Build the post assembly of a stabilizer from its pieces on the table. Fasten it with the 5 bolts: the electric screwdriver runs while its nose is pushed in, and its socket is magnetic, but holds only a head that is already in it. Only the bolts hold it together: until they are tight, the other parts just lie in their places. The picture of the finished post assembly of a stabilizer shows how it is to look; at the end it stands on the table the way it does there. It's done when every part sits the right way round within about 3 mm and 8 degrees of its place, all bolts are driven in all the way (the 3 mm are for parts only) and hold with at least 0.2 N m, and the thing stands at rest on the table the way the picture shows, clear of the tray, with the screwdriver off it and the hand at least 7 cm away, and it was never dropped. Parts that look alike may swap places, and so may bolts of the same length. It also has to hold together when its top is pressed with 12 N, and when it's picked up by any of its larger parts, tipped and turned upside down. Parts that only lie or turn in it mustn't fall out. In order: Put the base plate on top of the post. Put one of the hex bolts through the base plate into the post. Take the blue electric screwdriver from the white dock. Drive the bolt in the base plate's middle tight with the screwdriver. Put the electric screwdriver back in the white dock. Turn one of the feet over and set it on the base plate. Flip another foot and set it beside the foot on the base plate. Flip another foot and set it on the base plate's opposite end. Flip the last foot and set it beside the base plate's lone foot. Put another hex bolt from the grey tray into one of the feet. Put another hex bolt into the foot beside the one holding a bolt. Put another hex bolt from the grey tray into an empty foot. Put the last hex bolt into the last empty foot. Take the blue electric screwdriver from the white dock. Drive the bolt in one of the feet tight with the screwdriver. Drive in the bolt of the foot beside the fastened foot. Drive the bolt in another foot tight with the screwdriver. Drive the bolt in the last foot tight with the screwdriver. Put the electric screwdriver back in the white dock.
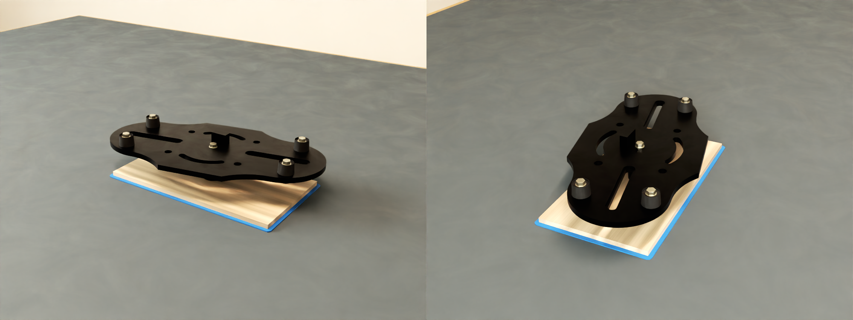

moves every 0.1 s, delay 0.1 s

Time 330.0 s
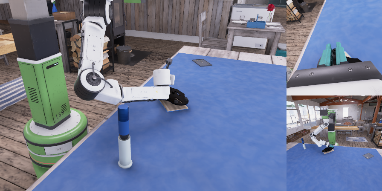C527 R534624533521545587597500477015e452587439

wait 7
R500501501
R500502501
R500503500
R500503500
R500503500
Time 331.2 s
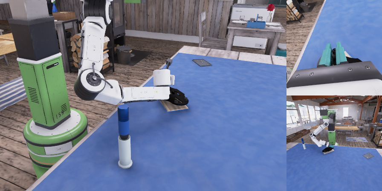C527 R534625533521545587597500477015e452588440

R500503500
hold
R499501500
R499501500
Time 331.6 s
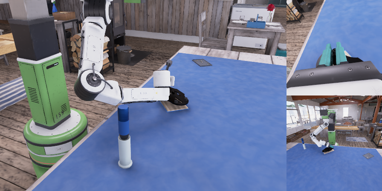C527 R534626533521545587597500477015e452588440

R500501500
R501502500
hold
R500500500
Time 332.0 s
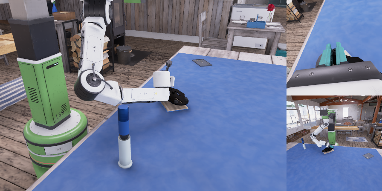C527 R534626533520545587597500477015e452589440

hold
hold
hold
hold
hold
R500500500500500500513
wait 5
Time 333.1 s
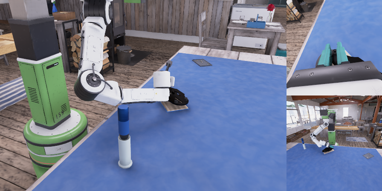C527 R534626533520545587597500477023e452589440

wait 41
R500499500
R500496500
R499493499
R499488499
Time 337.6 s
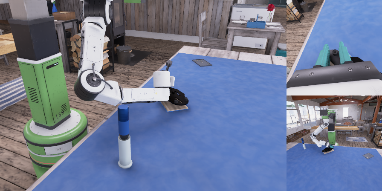C527 R534626533520545587597500477028e452588440

R500484499
R500480500
R500480500
R500484501
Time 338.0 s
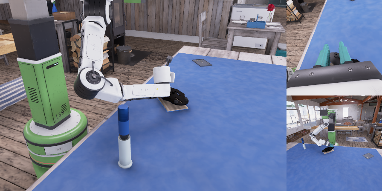C527 R534620533521545587597500477028e452585438

R500490501
R500495500
hold
hold
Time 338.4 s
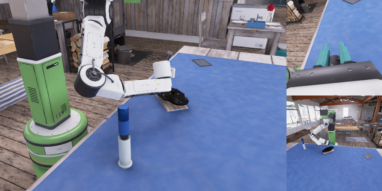C527 R534615533520545587597500477028e453583436

hold
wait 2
B501504500
B502511500
B503520500
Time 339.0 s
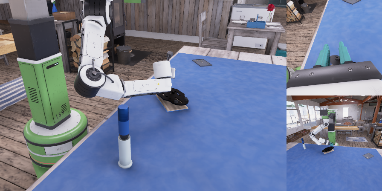C527 R534615533521545587597500477028e454583437

B505529499
B506537499
B507544500
B509551500
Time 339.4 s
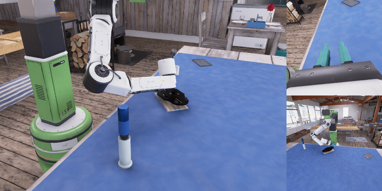C527 R541615543521545587597500477028e460583447

B510558499
B510562499
B511565499
B512567499
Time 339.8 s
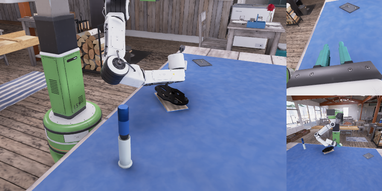C527 R555615564521545587597500477028e474583467

B512567499
B511566499
B510565499
B510562499
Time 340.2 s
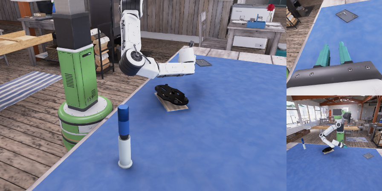C527 R572615588521545587597500476028e491583491

B510556500
B509550500
B507544499
B506536499
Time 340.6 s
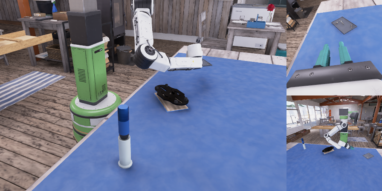C527 R587615608521545587597500476028e505583512

B505527500
B503518500
B501509500
hold
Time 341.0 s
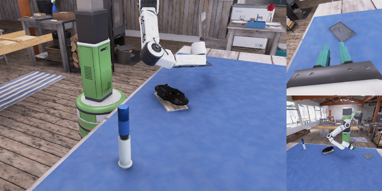C527 R594615618521545587597500476028e512583522

hold
hold
hold
hold
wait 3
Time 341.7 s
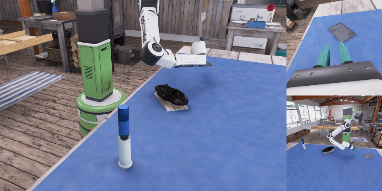C527 R594615619521545587597500476028e512583523

hold
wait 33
R501498501499500500500
R501496503497499501497
R502495507494498501500
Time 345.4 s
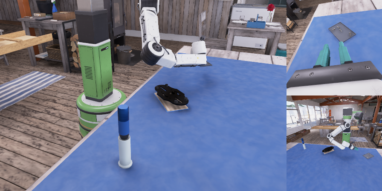C527 R594615619521546586597500476028e513582523

R504495511490498502500
R506496515486497503500
R508497519482496504497
R510498522477495504500
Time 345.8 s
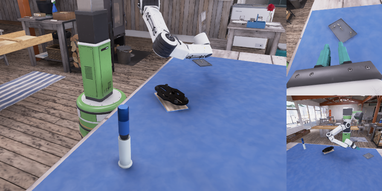C527 R597613625515563576598500481022e535565518

R510500525474494504497
R511502527472494504500
R511503527471494504497
R511505527471494503500
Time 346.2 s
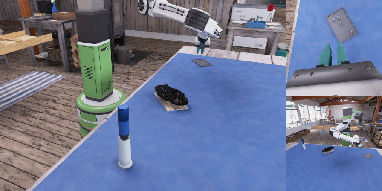C527 R601614634506586551599500489016e565543527

R512506526471494502500
R512508525470494501500
R512509524470493500500
R512510524471493500500
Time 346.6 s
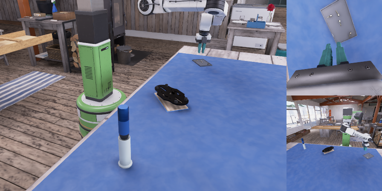C527 R606617645500599511600500498016e593527558

R513512523471494499503
R511513521473494499500
R510514518476494499500
R508513513480495499500
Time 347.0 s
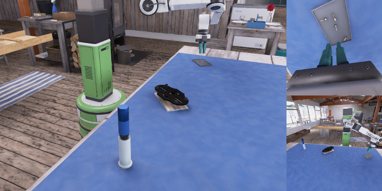C527 R611622654502596471600500507016e603526595

R506512510484496498503
R504509506488497498503
R502507503492499499497
R501504501
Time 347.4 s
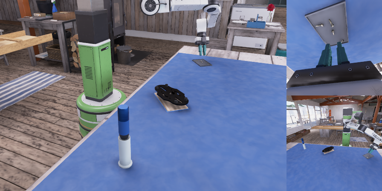C527 R613626658506587452599500512018e603531615

hold
R500500500500499500500
hold
hold
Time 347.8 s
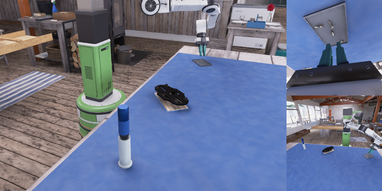C527 R614627658506586450599500512016e602532618

R499500500500500500503
hold
hold
hold
R500500500500500500497
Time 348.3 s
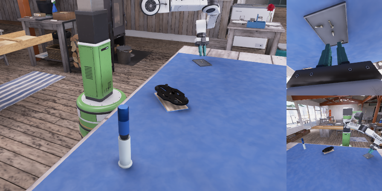C527 R613627658506586450599500512019e602532618

hold
hold
R500499500
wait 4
R500500500500500500503
hold
hold
hold
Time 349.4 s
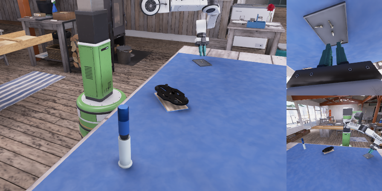C527 R614627658506586450599501512016e602532618

R500499500500500500503
R500499500500500500497
hold
hold
hold
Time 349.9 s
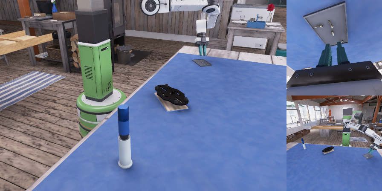C527 R614627658506586450599501512019e602532618

R499500500
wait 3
R500500500500500500503
hold
hold
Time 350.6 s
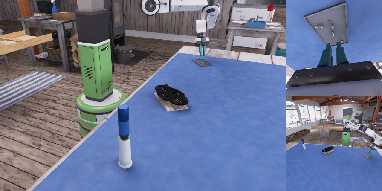C527 R613627658506586450599501512016e602532618

hold
R500499500500500500497
R500500500
R500503500
R500506500
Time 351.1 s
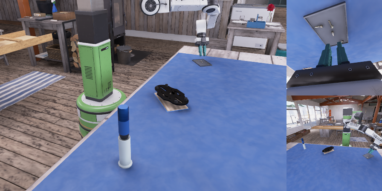C527 R614628658506586450599501512016e602532618

R501511500
R501515500
R501517500
R501517501
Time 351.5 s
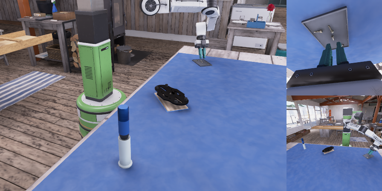C527 R614632658506586450599501512016e602535619

R500514501500500499503
R499509501
R499506500
R500505499
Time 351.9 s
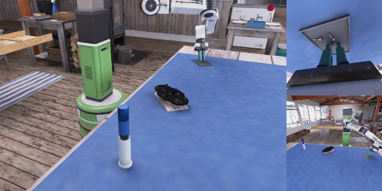C527 R614638658506586450599500512016e602539621

hold
R500501500501500500497
hold
hold
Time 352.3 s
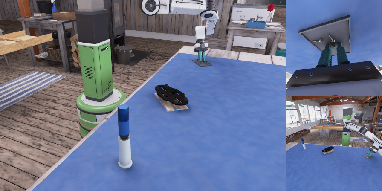C527 R614639658506586450599500512019e602540621

hold
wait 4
R501501500500500500503
hold
hold
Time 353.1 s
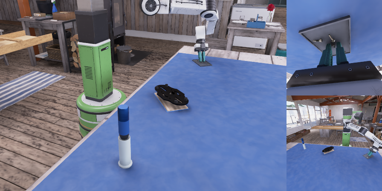C527 R614639658506586450599500512016e602540621

hold
R500501499500500500497
hold
hold
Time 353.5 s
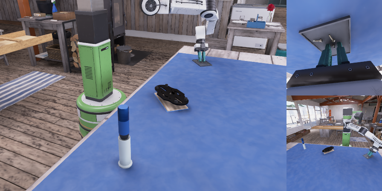C527 R614639658506587450599500512019e602540621

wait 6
R500501500500500500485
hold
hold
hold
hold
